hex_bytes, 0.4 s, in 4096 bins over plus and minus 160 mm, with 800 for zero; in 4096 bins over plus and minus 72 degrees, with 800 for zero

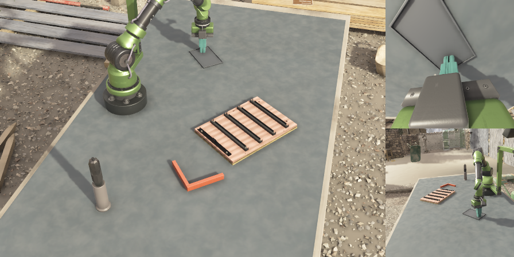R 24 1188 1884, 0 100 0, -100 0 4, 2. Camera 1203, -1 66 75, 100 2 0

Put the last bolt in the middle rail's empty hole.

8248097B4800800800F83
